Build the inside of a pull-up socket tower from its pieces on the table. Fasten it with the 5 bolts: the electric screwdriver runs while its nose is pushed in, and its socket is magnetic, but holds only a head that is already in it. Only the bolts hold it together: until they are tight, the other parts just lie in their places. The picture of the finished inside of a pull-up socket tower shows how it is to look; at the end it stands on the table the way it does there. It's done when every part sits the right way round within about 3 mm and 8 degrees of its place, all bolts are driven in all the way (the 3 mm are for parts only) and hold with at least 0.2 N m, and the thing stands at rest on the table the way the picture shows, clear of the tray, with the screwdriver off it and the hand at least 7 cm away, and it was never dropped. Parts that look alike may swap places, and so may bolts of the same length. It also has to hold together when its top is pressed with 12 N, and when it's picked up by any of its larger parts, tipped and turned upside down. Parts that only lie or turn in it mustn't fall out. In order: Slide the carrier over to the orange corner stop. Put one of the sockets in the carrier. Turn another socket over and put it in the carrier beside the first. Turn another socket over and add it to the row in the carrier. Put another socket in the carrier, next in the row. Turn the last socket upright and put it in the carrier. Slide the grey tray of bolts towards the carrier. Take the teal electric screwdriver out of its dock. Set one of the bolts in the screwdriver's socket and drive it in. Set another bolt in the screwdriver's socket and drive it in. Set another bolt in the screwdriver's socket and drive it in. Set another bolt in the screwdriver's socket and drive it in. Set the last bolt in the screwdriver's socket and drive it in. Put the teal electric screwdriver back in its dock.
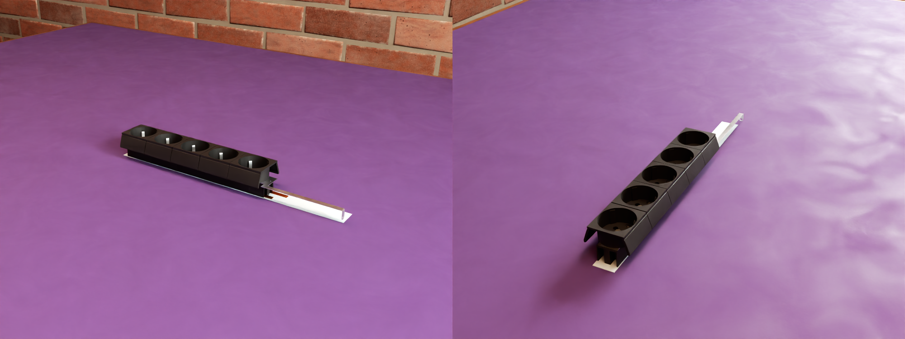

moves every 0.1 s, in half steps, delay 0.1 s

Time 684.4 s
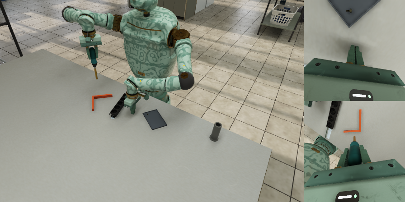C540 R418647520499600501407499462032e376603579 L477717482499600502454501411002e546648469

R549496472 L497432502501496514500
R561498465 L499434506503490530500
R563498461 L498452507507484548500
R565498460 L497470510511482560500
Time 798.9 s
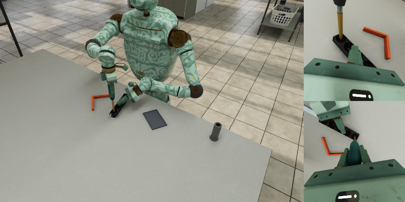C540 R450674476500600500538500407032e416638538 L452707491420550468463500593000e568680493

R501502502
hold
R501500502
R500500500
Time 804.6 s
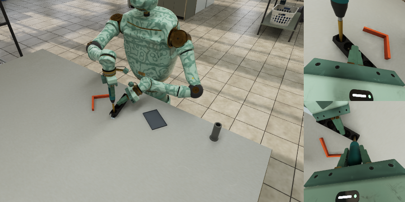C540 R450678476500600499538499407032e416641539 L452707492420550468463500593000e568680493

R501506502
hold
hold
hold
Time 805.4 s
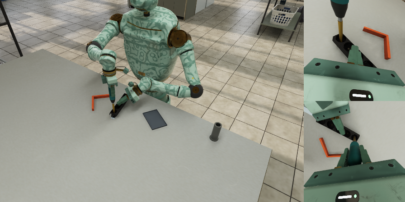C540 R450678476500600499538499407032e416641539 L452707491420550468463500593000e568680493

hold
hold
hold
hold
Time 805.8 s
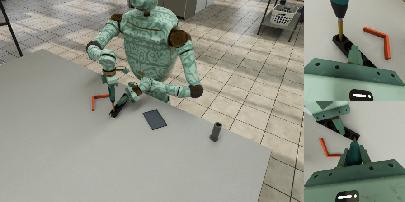C540 R450678476500600499538499407032e416641539 L452707491420550468463500593000e568680493

hold
R500506500
hold
hold
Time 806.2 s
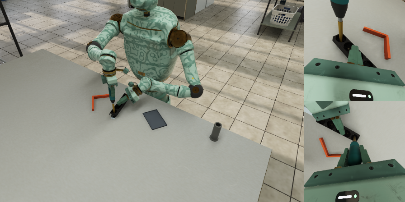C540 R450678476500600499538499407032e416641539 L452707491420550468463500593000e568680493

hold
R500500500
R500496500
hold
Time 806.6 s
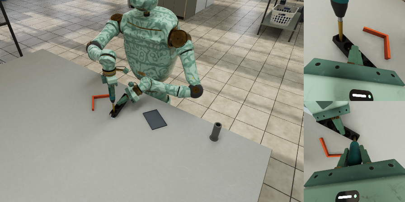C540 R450678476500600499538499407032e416641539 L452707491420550468463500593000e568680493

hold
hold
hold
hold
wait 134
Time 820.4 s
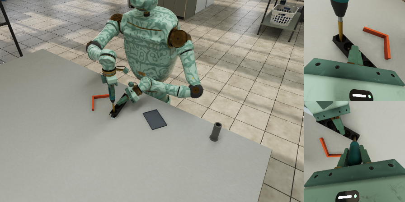C540 R450678476500600499538499407032e416640539 L452707491420550468463500593000e568680493

hold
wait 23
R500498500
R500492500
R501486502
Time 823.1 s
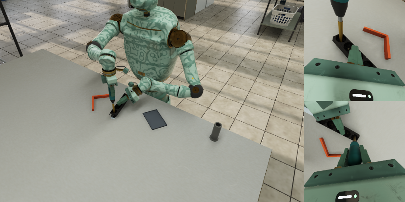C540 R450678476500600499538499407032e416640539 L452707491420550468463500593000e568680493

R501480502
R501476502
R498474501
R498460501
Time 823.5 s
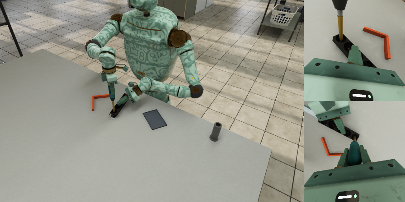C540 R450674476500600499537499407032e416638538 L452707491420550468463500593000e568680493

R498440501
R504428515500510500500 L504498502
R514428540500526500500 L508488501
R523442566500542500500 L518472494
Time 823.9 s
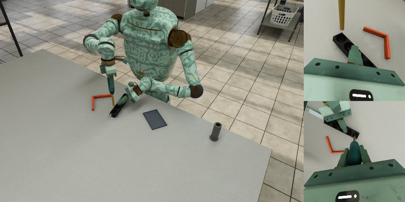C540 R451662478500600499533499406032e414629538 L453707491420551469463500593000e568680493

R532458587501552502500 L534458479
R536470599501558502500e457448529 L552452462502500496500
R536476601502560499500 L568454450505500486500
R534476603503562498500 L579466449511500471500
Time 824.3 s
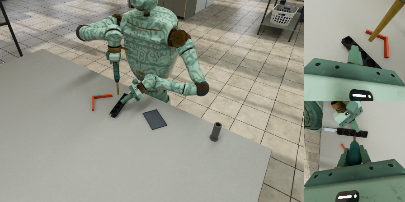C540 R457654496499600498496498400032e405617543 L461698486421553469463500593000e574673489

R533476601503560500500 L587482455517500456500
R533478598503558500500 L593490463521500443500
R530478591502554499500 L595494469523500439500
R524482573502544499500e497452522 L595496472525500438500
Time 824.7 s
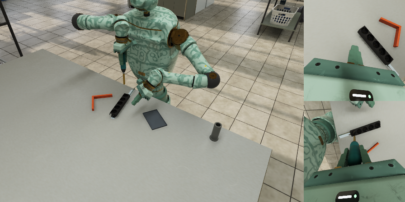C540 R463650516498600499455499411032e399604550 L479695477443579477463501593000e583653481

R517486551502530499500 L595496469525500438500e491454479
R512492529502516499500 L592492472523502439500
L588496472523502442500
R501494502500502500500 L570488473517500454500
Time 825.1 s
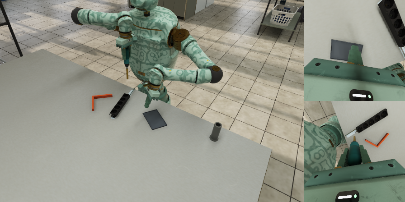C540 R466648525499600500439499421032e399598553 L498694470481598492464501593000e583643477

L551494488511500466500
L531496494507500479500
L512500496
hold
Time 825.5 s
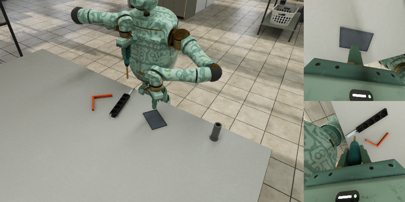C540 R466648525499600500439499421032e399597553 L507693467501600499464501593000e580638475

R500496500
hold
hold
hold
hold
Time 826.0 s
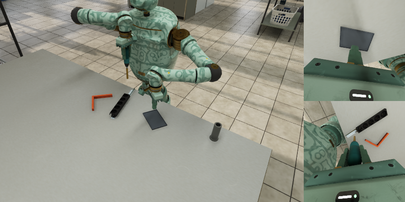C540 R466647525499600500439499421032e399597553 L507693467501600499464501593000e580638474

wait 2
B500503500
B500508500
B500513500
B501518500
B501523500
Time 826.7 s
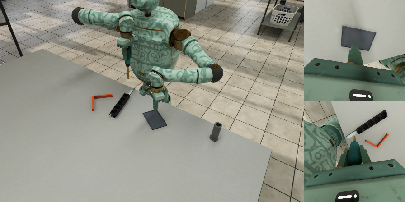C540 R469647523499600500439499421032e401597551 L509693466501600499464501593000e582638473

B501528500
B500533500
B501537499
B501541499
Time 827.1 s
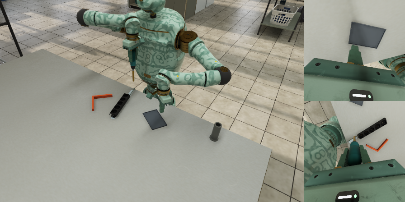C540 R478647517499600500439499421032e411597545 L519693459502600499464501593000e592638466

B501545500
B501549500
B501553500
B501555499
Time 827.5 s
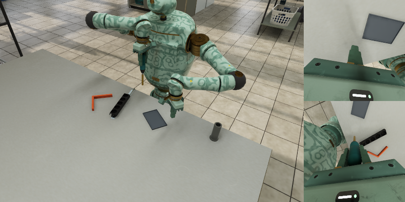C540 R493647506499600500439499421032e426597535 L534693449502600499464501593000e607638456

B502557499
B502559500
B501561500
B501562500
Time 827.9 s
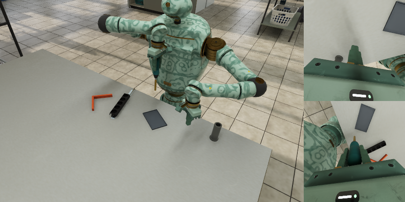C540 R512647493499600500438499421032e446597521 L553693435502600499464501593000e626638442

B501563499
B502564499
B502563500
R501498502 B501562500
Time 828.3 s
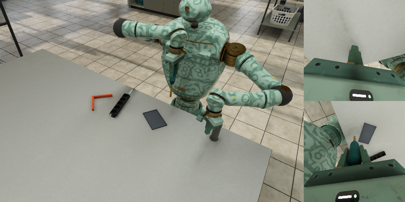C540 R534647478499600500438499421032e467597506 L575693420501600499464501593000e648638427

B501562499
B501560499
B502557500
B502555500
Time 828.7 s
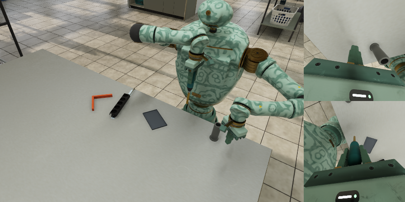C540 R556647463499600500438499421032e489597492 L596693406501600499464501593000e669638412

B501553500
B501550500
B501546500
B501543499
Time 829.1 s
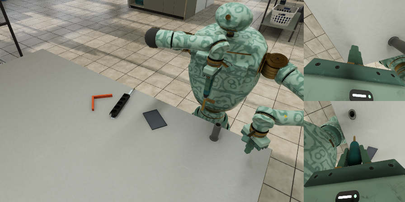C540 R574647451499600500438499421032e507597479 L614693393501600499464501593000e687638400

B501538499
B501533500
B501529500
B500524500
